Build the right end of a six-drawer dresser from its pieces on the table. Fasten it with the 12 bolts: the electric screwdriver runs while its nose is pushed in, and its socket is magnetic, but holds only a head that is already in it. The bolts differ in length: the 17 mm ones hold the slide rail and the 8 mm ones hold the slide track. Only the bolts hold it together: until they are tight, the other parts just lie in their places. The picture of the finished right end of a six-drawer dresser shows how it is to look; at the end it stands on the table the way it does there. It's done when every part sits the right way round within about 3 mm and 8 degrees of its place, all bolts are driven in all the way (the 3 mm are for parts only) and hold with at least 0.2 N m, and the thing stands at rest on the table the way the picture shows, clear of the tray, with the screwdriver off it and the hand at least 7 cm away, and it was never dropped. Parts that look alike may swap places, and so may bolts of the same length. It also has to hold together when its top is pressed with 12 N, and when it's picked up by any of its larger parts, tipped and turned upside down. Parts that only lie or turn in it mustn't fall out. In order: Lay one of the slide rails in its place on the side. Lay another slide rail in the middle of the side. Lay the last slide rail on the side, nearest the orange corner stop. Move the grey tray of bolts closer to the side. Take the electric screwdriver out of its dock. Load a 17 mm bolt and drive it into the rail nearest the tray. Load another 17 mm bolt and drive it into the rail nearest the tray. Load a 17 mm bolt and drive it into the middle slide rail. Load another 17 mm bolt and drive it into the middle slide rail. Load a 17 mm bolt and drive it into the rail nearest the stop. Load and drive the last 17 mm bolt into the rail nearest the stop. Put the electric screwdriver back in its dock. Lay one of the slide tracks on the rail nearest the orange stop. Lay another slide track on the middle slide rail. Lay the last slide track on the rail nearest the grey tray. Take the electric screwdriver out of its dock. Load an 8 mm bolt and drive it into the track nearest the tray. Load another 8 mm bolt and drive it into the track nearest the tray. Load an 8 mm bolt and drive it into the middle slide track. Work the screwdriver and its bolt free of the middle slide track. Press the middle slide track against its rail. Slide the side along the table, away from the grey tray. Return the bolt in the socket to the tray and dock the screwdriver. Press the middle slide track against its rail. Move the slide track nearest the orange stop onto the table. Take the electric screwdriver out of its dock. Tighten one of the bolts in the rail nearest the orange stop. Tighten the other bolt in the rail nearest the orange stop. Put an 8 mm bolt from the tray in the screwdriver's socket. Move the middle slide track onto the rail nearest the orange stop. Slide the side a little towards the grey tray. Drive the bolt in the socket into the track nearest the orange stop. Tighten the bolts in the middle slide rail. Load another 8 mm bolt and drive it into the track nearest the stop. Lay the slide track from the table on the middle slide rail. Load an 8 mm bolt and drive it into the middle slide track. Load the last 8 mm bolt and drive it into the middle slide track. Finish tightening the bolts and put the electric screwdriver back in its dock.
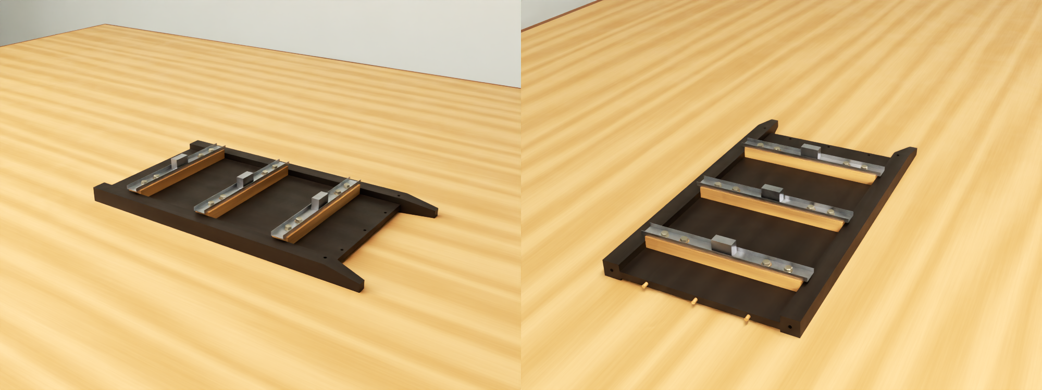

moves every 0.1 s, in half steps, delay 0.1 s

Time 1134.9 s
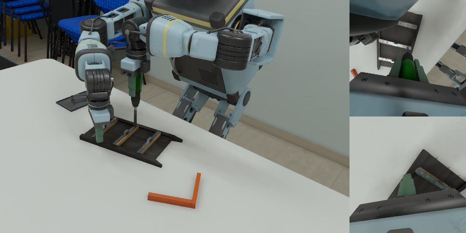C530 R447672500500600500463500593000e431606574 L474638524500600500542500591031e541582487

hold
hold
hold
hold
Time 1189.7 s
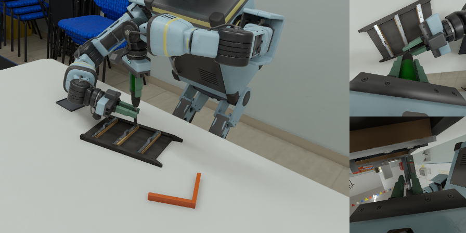C530 R476657524595521476524500597019e418643612 L474638523500600501448499585031e542579487

R499500498500536500500
R499500498500536500500
R497500500500536500500
R499500498500536500500
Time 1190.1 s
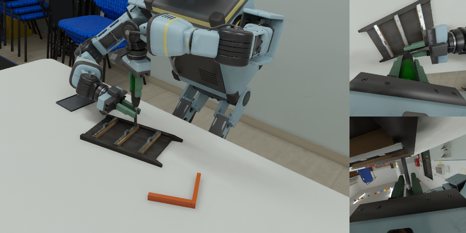C530 R476657523585521452549500587019e415645624 L474638524500600501448499585031e542579487

R499500498500536500500e484488538
R499500498500536500500
R498502497500538500500
R500500500499530498500e481476512
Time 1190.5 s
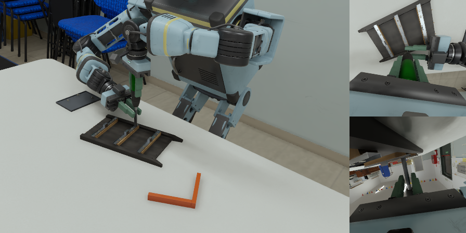C530 R476657523569522431571500570019e412643633 L474638524500600501448499585031e542579487

R501496502499522498500e506514518
R500498500500518500500e529544523
R499500498500518500500
R496500498500516500500
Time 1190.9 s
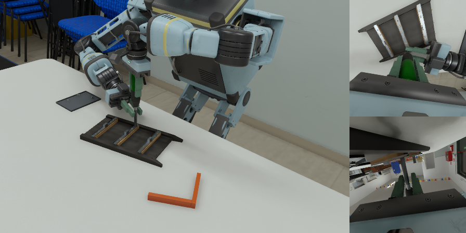C530 R476657523556521420582500558019e412644636 L474638524500600501448499585031e542579487

R496500498500510500500
hold
hold
R500500500500500500481
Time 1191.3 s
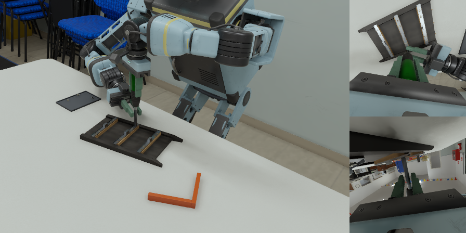C530 R475657523551521417585500552019e417651639 L474638524500600501448499585031e542579487

hold
hold
hold
hold
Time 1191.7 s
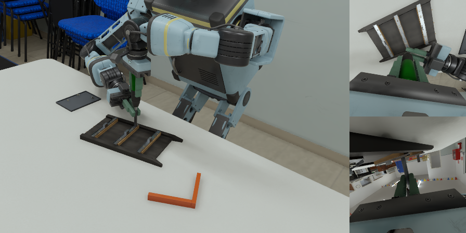C530 R475657523551521417585499552009e417651639 L474638524500600501448499585031e542579487

hold
R502500499498498501500
R504500499497490502500e472466484
R503502500498486504500
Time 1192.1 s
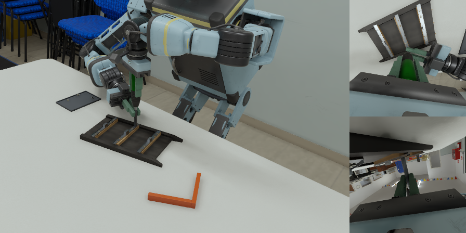C530 R475657523553521417585498553009e417650639 L474638524500600501448500585031e542579487

R503502500500484503500
R500502500500482503500
R500504500501476504500
R500504500499470506500
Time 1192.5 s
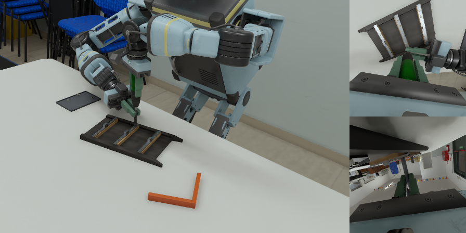C530 R476657523563521425577498564009e409639634 L474638523500600501448499585031e542579487

R500502500498466504500
R500502503498464501500
R501500502498464501500
R501500502498464501500
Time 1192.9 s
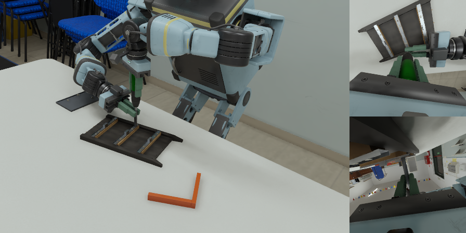C530 R476657523580520444558499582010e413644630 L474638524500600501448499585031e542579487

R501500502497464502500
R503500500497466502500
R504500502497464502500
R504502502497464502500
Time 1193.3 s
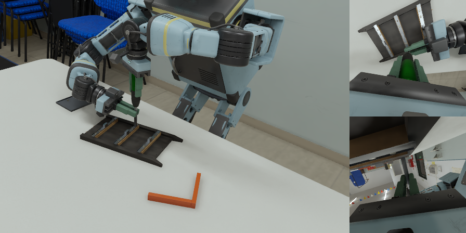C530 R476657524592520467534499594010e416644620 L474638524500600501448499585031e542579487

R504502502498464501500
R504502502500464503500
R504502502497464502500
R504502502497464502500
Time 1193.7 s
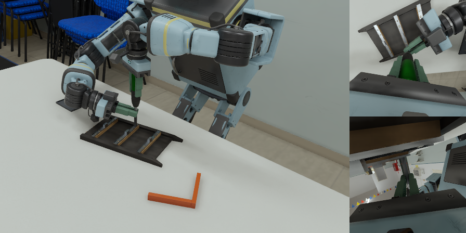C530 R476657524598520493507499600009e419641606 L474638524500600501448500585031e542579487

R502502503498464501500e525468435
R502502503498466501500
R502500503498478501500
R502500503498490501515
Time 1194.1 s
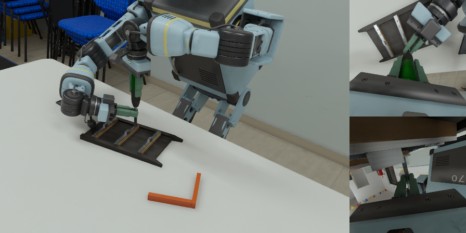C530 R476657525596520518482499598010e425635592 L474638524500600501448499585031e542579487

R503500500498498501509
hold
R500502500
hold
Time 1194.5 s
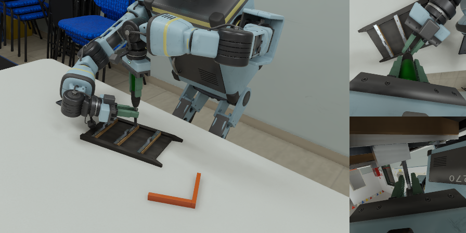C530 R476657525596520520480500598019e427634590 L474638524500600501448499585031e542579487

hold
hold
hold
hold
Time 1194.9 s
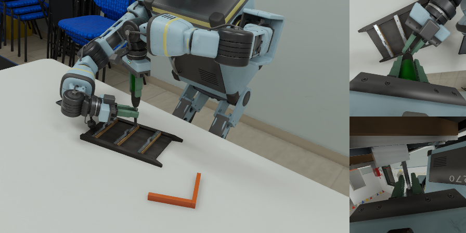C530 R476657525596520520480500598019e427634590 L474638524500600501448499585031e542579487

hold
hold
hold
hold
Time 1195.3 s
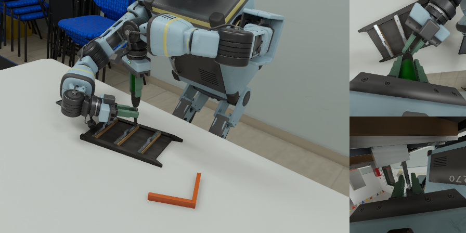C530 R476657525596520520480500598019e427634590 L474638524500600501448499585031e542579487

hold
hold
hold
hold
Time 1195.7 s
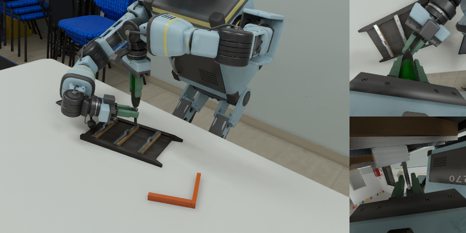C530 R476657525596520520480500598019e427634590 L474638524500600501448499585031e542579487

hold
hold
hold
hold
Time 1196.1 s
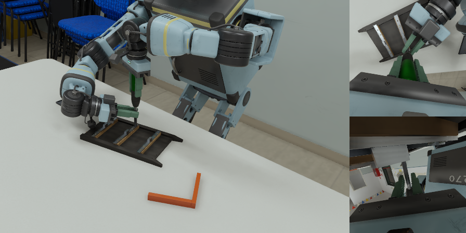C530 R476657525596520520480500598019e427634590 L474638524500600501448499585031e542579487

hold
hold
hold
hold
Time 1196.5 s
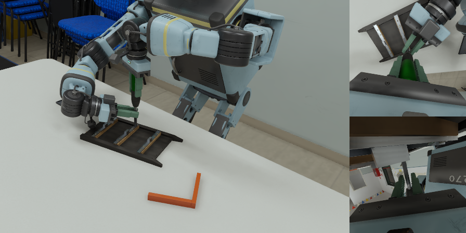C530 R476657525596520520480500598019e427634590 L474638524500600501448499585031e542579487

hold
hold
R500500500500504500500
R500502500500516500500
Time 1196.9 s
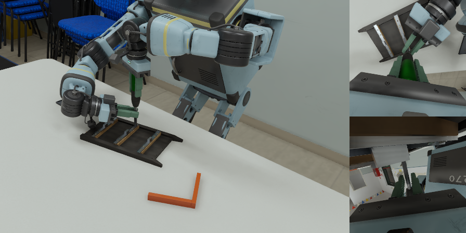C530 R476657525596520519480500598019e427634590 L474638524500600501448499585031e542579487

R499502498500528500500
R499500498500536500500
R499500496500538500500
R498500497500538500500
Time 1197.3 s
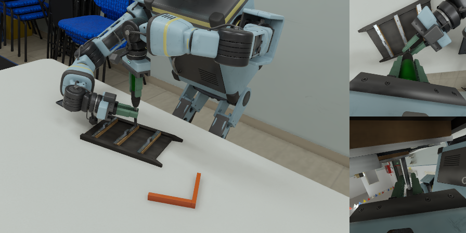C530 R476657524598521499501500600019e421638600 L474638524500600501448499585031e542579487

R498498497500536500500e474512564
R499500498500536500500
R499500498499536498500
R499500498499536498500
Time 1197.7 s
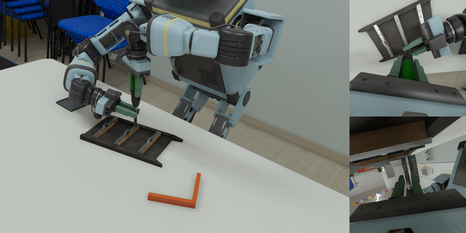C530 R476657524594521472528500596019e416641614 L474638524500600501448499585031e542579487

R499500498500536500500
R500500497500536500500
R499500498500536500500
R499500498500536500500
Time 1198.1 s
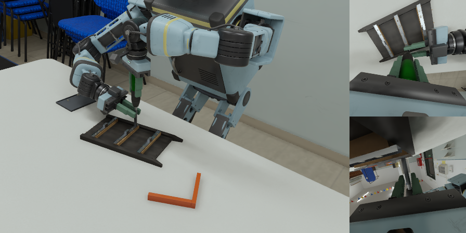C530 R476657523583521448553500585019e413643625 L474638524500600501448499585031e542579487

R499500498500536500500
R498502497500538500500e473464521
R502496499499534498500e462436500
R508486501495524497500e456414473
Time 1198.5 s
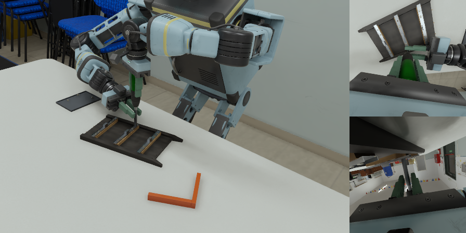C530 R476658523566521428574499567019e409640632 L474638524500600501448499585031e542579487

R500494500499520498500e461404460
R490504497501520502500
R490506497502520503500
R496504501
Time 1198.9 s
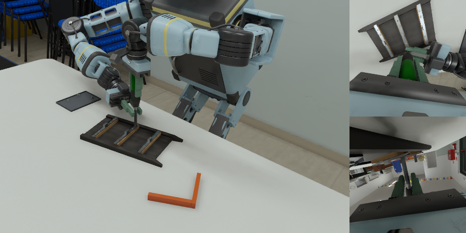C530 R476657523554520418583500555019e402622626 L474638524500600501448499585031e542579487

hold
hold
R502500499500500500481
hold
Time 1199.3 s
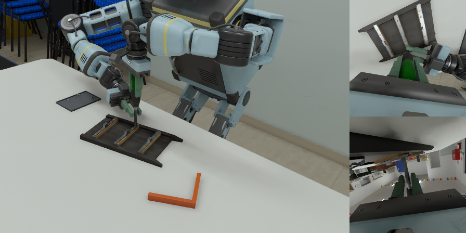C530 R475657523552521417585500553019e401619624 L474638524500600501448499585031e542579487

R500500500
hold
hold
hold
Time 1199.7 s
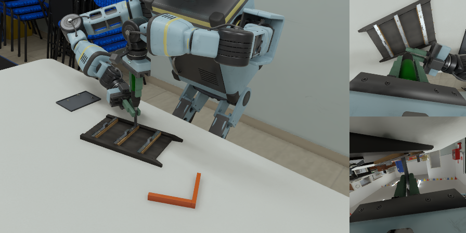C530 R475657523552521417585499553010e401619624 L474638524500600501448499585031e542579487

R500500500
R502498499498488501500
R504498499498478501500
R503500500500472503500
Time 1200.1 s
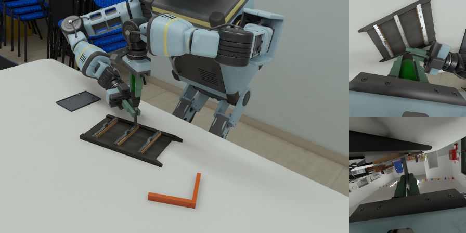C530 R476657523557521420582498558010e401621625 L474638524500600501448499585031e542579487

R503502500498468504500e533580525
R500502500497466502500
R500502500497466502500
R500502500497466502500
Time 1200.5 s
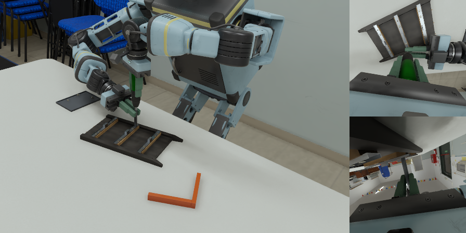C530 R476657523574521436565498576010e408636630 L474638524500600501448499585031e542579487

R500502500498464501500
R500500500498464501500
R500500500498466501500
R500500500497466502500
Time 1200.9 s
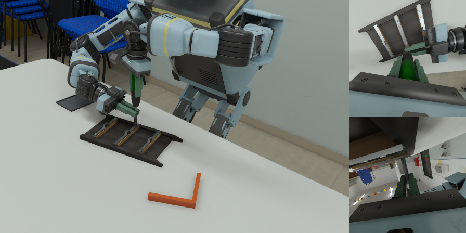C530 R476657524589520459543498590009e411639623 L474638524500600501448499585031e542579487

R501500502497464502500
R501498502497464502500
R501498502498466501500
R502498503498466501500
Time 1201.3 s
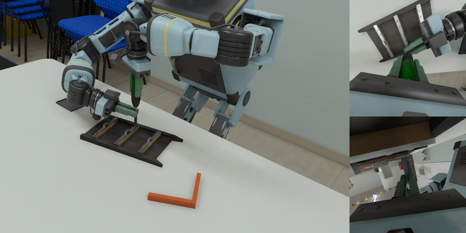C530 R476657524597520483517499599010e415638611 L474638524500600501448499585031e542579487

R503498500497464502500
R503498500497462502500
R503498500497464500500
R501498502497470500500
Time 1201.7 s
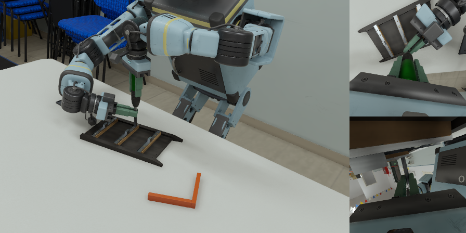C530 R476657524597520510490499600010e421634597 L474638524500600501448499585031e542579487

hold
R503498500498496501514
R503500500497500500509
hold
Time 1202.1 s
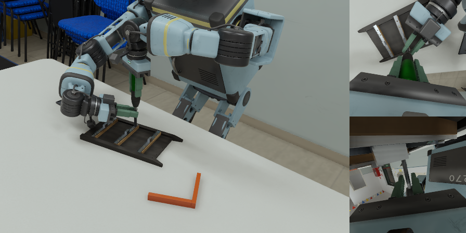C530 R476656525596520520480500598023e425632590 L474638523500600501448499585031e542579487

R500502500500500500500
hold
hold
hold
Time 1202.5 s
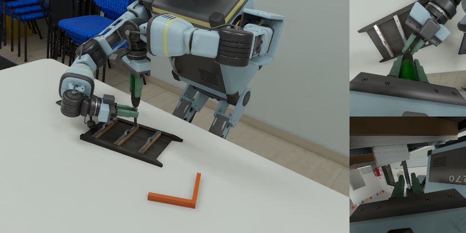C530 R476657525596520520480500598019e425632590 L474638523500600501448499585031e542579487

hold
hold
hold
hold
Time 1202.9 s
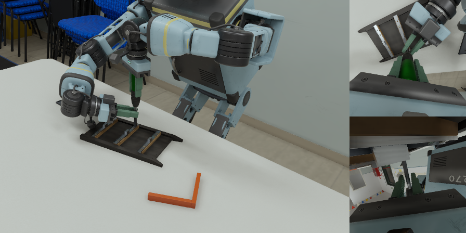C530 R476657525596520520480500598019e425632590 L474638524500600501448499585031e542579487

hold
hold
hold
hold
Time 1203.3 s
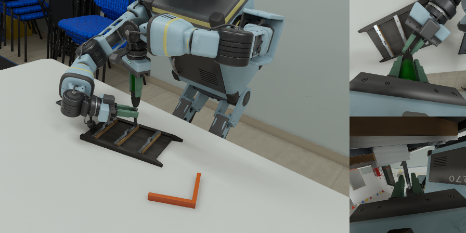C530 R476657525596520520480500598019e425632590 L474638524500600501448499585031e542579487

hold
hold
hold
hold
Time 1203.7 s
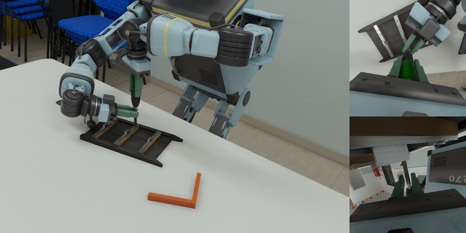C530 R476657525596520520480500598019e425632590 L474638524500600501448499585031e542579487

hold
hold
hold
R500500500500506500500
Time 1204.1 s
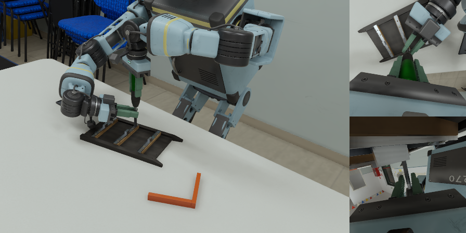C530 R476657525596520520480500598019e425632590 L474638524500600501448499585031e542579487

R500500500500520500500
R498500501500530500500
R497500500500536500500
R500502497500536500500e465514566
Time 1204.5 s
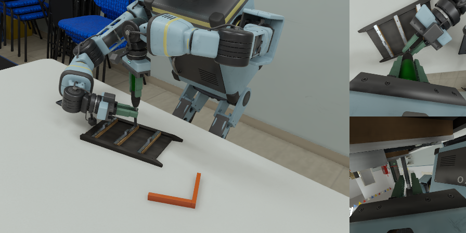C530 R476657525598521504495500600019e421635597 L474638524500600501448499585031e542579487

R499500496500536500500
R499500496500536500500
R498500497500538500500
R499500498500538500500
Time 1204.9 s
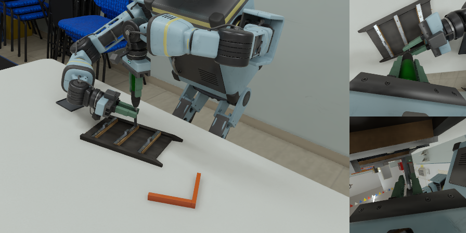C530 R476657524595521478523500597019e414638610 L474638523500600501448499585031e542579487

R499500498500536500500
R500500500499536498500
R500500500499536498500
R499500498500536500500
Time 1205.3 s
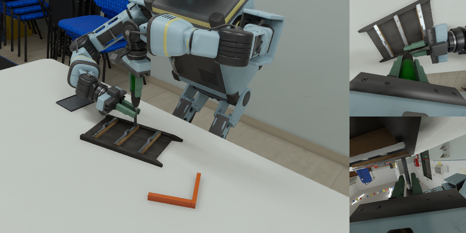C530 R476657523586521453548500588019e411639623 L474638523500600501448499585031e542579487

R499500498500536500500
R499500498500536500500
R499502498500536500500
R500498497500534500500
